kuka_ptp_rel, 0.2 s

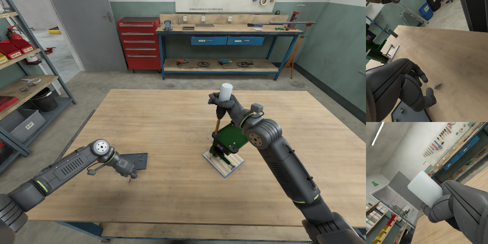R joints 22 33 -19 120 37 -31 96, 559 -97 381, 34 94 2, 94 -34 3, 0, tips 15 42 99, 17 45 104, 4 36 100, -11 40 102, -24 64 92. L joints 34 50 -53 82 97 -71 -90, 439 250 23, 1 0 -100, 22 98 0, 6, tips 15 -26 91, 15 -53 92, 6 -36 62, -8 -34 55, -18 -33 50. Torso joints 756. Base. Camera 135 1 670, 72 0 -69, 0 -100 0

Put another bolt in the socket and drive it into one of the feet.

R: PTP_REL {A1 0.30, A2 0.03, A3 0.15, A4 0.22, A5 0.09, A6 -0.47, A7 0.18}
L: PTP_REL {A1 -0.03, A2 0.04, A3 0.01, A4 0.06, A5 0.01, A6 0.02, A7 0.01}
L: GRIP(6.5)
